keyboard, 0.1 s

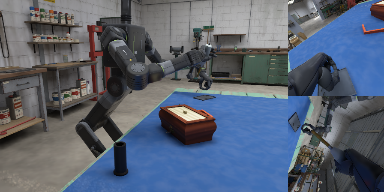R 389 80 1216, 95 12 29, -25 -28 93, 0, tips 18 66 115, 21 78 126, 4 42 122, -12 59 120, -28 66 108. L 429 337 1531, -21 96 -18, -65 0 76, 0, tips 18 -41 106, 19 -53 107, 6 -45 63, -10 -43 56, -22 -42 51. Base. Camera 401, 0 24 97, 100 1 0

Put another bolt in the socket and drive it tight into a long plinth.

L> a3 r3 s5 k1 q3 j1
